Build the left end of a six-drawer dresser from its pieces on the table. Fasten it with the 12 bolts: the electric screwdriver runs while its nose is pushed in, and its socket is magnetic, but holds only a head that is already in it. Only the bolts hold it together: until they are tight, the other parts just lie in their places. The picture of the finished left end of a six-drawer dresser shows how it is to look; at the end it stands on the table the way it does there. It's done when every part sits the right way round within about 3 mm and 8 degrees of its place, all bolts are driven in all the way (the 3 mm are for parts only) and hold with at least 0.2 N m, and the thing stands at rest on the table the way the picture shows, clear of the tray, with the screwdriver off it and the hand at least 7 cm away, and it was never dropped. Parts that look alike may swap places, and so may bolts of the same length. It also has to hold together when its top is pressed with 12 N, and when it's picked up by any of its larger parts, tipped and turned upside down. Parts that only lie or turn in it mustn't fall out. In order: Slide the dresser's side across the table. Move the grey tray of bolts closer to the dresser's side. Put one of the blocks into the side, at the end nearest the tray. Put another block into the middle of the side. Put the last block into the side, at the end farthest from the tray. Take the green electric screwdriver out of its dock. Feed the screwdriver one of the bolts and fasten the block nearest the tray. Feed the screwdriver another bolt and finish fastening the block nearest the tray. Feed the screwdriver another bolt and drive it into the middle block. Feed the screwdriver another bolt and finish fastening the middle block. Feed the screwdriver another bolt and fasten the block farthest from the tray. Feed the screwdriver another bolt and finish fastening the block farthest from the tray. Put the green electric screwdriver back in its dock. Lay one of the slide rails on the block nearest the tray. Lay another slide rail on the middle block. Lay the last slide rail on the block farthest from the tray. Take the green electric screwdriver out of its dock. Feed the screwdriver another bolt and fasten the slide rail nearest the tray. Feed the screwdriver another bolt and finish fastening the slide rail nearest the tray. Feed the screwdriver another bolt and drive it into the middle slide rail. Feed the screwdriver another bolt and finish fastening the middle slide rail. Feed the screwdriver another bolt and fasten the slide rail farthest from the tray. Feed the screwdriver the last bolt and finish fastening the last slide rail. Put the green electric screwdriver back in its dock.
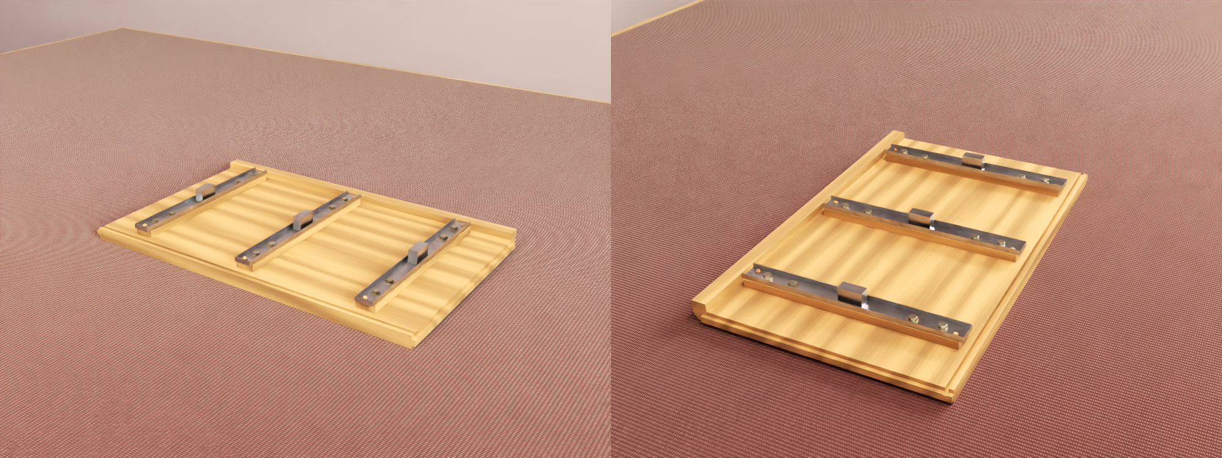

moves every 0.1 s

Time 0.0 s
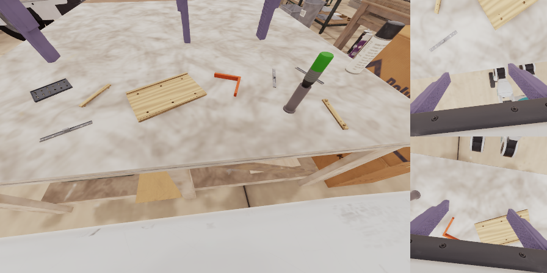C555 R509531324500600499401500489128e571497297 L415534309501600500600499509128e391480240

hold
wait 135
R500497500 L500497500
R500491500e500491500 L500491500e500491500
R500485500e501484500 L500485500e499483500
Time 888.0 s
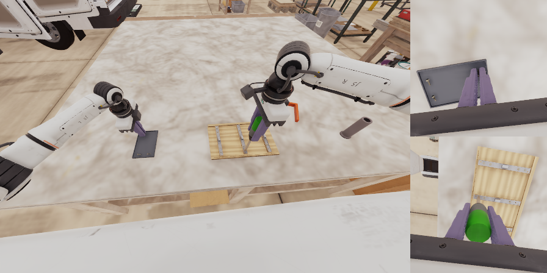C555 R545608322497600501491499600037e613546288 L424641346499599514494486599006e393573270

L502503498
L500502500
hold
L500501501500501500505
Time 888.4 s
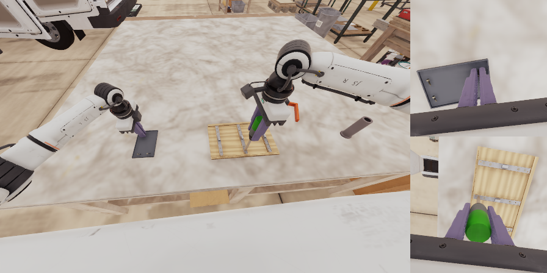C555 R545608322497600501491499600037e613545288 L425641345499599513494486599006e393573269

hold
hold
hold
R500505499
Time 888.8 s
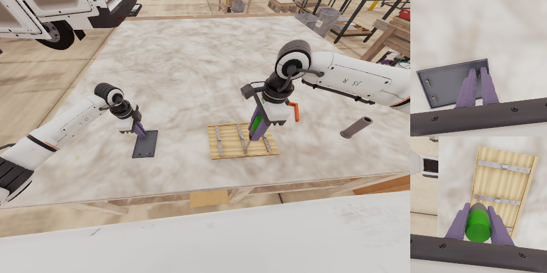C555 R545608322497600501491499600037e613545288 L425641345500599514495486599011e393573269

hold
L499501500499500500500
R500504500 L498501500496500500500
L497501500494500500500
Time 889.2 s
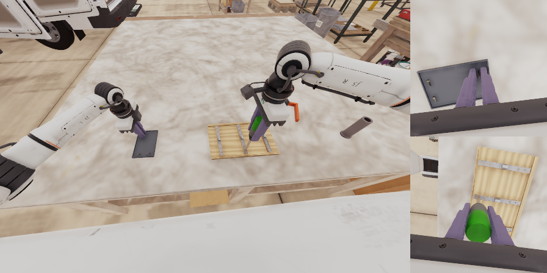C555 R545608322497600501491499600037e613545288 L424642345500599511495489599011e394573271

L496501500493500500500
L496501500493500500500
hold
L500501500498500500500
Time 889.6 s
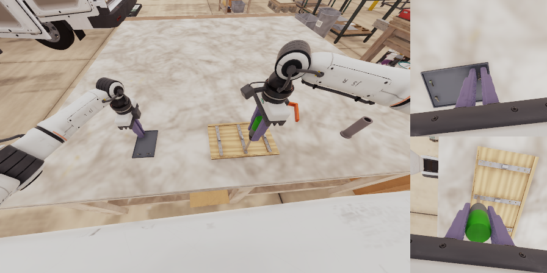C555 R545608322497600501491499600037e613545288 L423642345500600502495498600011e397571274

hold
hold
L500501500500500500489
hold
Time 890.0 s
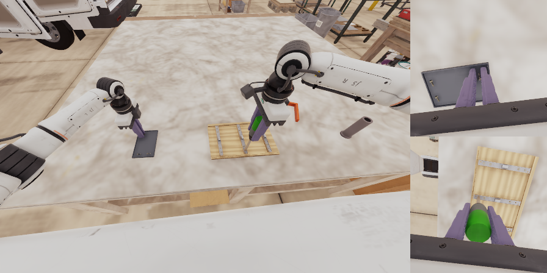C555 R545608322497600501491499600037e613545288 L423642345500600501495499600011e398571275

hold
hold
L500501501
hold
hold
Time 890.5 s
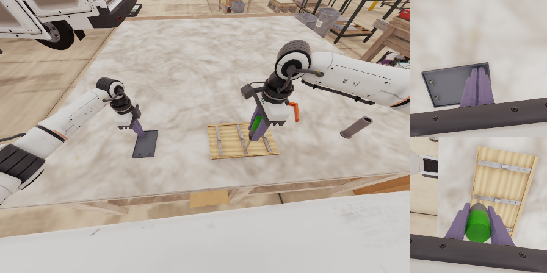C555 R545608322497600501491499600037e613545288 L423642345500600501495499600002e398571275

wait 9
R500502500
R500497500
R500495500
hold
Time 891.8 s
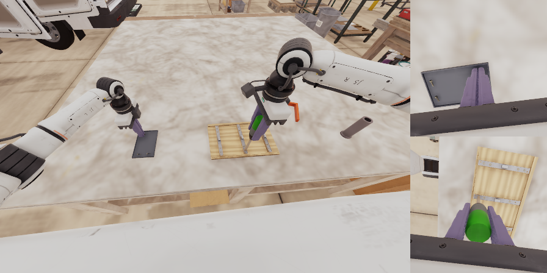C555 R545607322497600501491499600037e613545288 L423642345500600501495499600002e398571275

R499497499
hold
hold
hold
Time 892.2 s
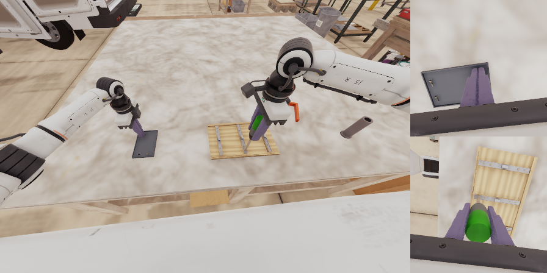C555 R545607322497600501491499600037e613545288 L423642345500600501495499600002e398571275

R500498500
hold
hold
hold
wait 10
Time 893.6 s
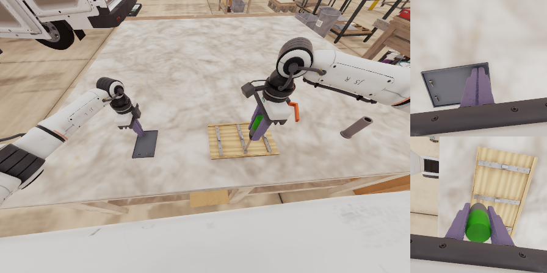C555 R545607322497600501491499600037e613545288 L423642345500600501495499600002e398571275

R500498502498500500500
R499499510492500499500
R498499517486500498500
R498500519484500498500
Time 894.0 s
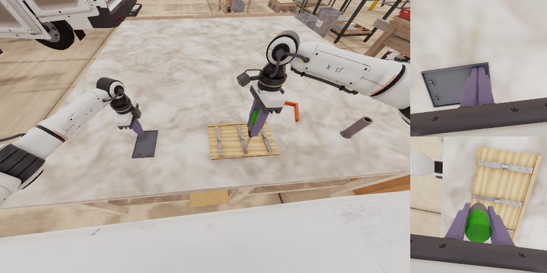C555 R545607327498599483491516598037e607545293 L423642345500600501495499600002e398571275

R499502519484500499500 L500500500
R499503518485500499500 L499498500
R498502516487500499500e468495517 L501494500501500499500
R499497511493500499500 L506489499501499496500
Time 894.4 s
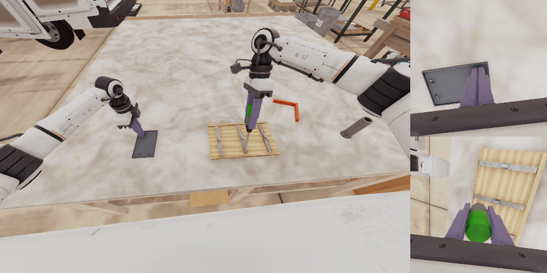C555 R544609334500592461492539592037e592546302 L423640345501600502495498600002e397571274

R498489506e494488504 L513486498501498493500
R495482505503500500500e499482502 L524485497503498486500e491504490
R489476505503500500500e496479502 L534484496505497479500
R477473504505500500500 L543485496506495473500
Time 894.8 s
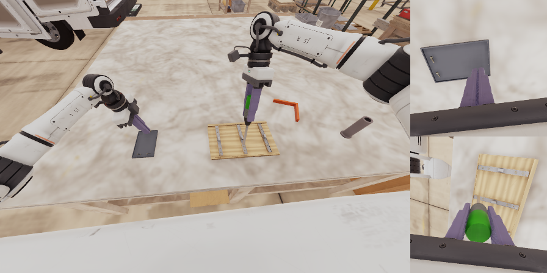C555 R540600336500593464492535593037e589538304 L435633343526596508489495599002e393572270

R468475503507500500500 L551488495506495469500
R461474503509500501500 L555485496508495467500
R459474502510500501500 L556484495508495466500
R459474502510500501500 L556483495508495465500
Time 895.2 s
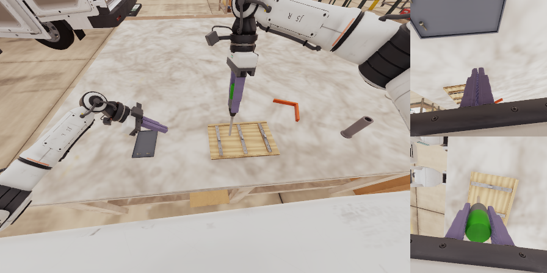C555 R523588338499598478491522597037e582531306 L460626341567571521478492597002e391582259

R459474503509500501500 L555482495508494465500
R458475503509500501500 L553481495508494466500
R457475502510500502500 L549481496507495468500e533536474
R460477501510500502500 L543482496506495472500
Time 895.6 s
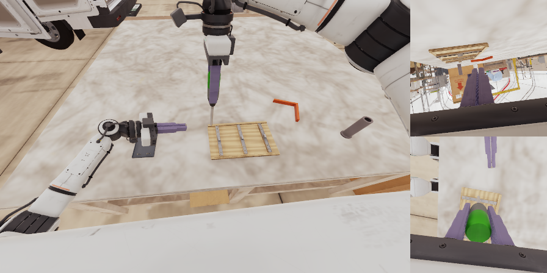C555 R504578339497600493491507599037e571525308 L482618339590527533467496594002e400598247

R466480502508500501500 L536484496505496478500
R476486502505500500500 L526487499504497485500
R486490502503500501500 L518491501502498491500
R495495501502500501500 L512494501
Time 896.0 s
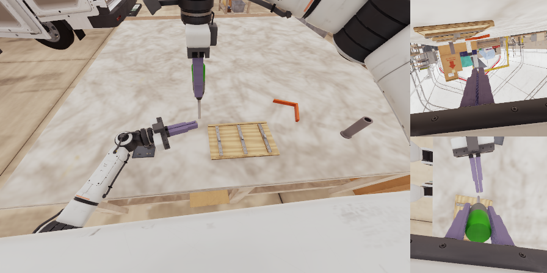C555 R495573340497600500491500600037e562520307 L493613339592507538462499593002e412606242

L506497500
R500499500 L502499500
hold
hold
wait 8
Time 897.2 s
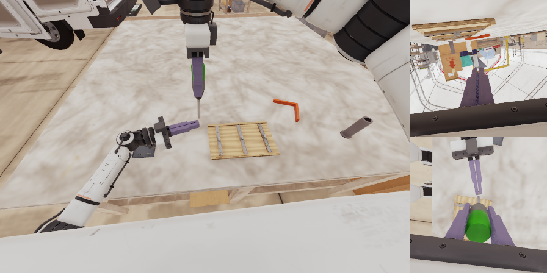C555 R495573340497600500491500600037e562520307 L494612339592507537463499593002e412606242

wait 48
L500499500500500500509
L501496500
L502493499
L503491499
